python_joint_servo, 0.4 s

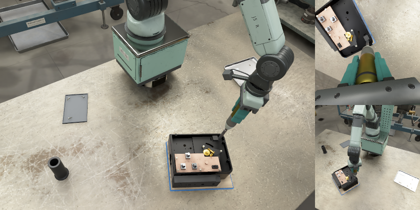R joints -3 36 6 101 -12 46 -24, 480 12 222, -3 -9 -100, -65 76 -5, 33. Camera 662 -489 829, -46 40 -80, 57 82 8
arm.servo_j([-0.045, 0.625, 0.109, 1.769, -0.203, 0.808, -0.421])
arm.gripper.move(0.033)

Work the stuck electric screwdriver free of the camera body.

arm.servo_j([-0.068, 0.636, 0.097, 1.743, -0.218, 0.835, -0.400])
arm.gripper.move(0.023)
